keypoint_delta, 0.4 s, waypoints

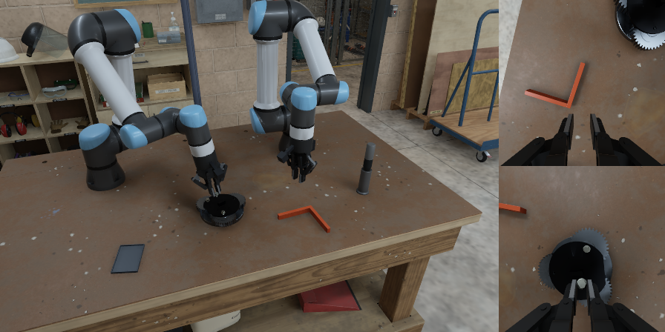R -129 711 1011, 17 98 1, -83 15 -54, 13. L 160 673 1034, 0 100 0, -64 0 77, 24. Camera 825, -1 52 85, 100 1 0

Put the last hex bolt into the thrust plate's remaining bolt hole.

R556512553472506468499496474 L502500500496500500496500500
